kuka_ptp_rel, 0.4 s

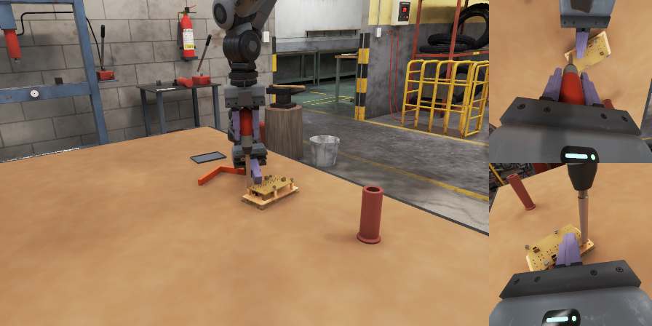R joints 24 27 -91 62 9 28 -147, 368 -8 55, 29 89 -35, 95 -31 0, 0. L joints 76 5 -115 84 -62 -11 -129, 399 -2 182, -1 0 -100, -88 47 1, 35. Torso joints 616. Base. Camera 819 714 400, -47 -82 -33, -86 51 -4

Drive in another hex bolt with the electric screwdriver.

R: GRIP(0.2)
L: PTP_REL {A1 0.31, A2 0.09, A3 0.20, A4 0.34, A5 -0.30, A6 0.12, A7 0.22}
L: GRIP(0.4)
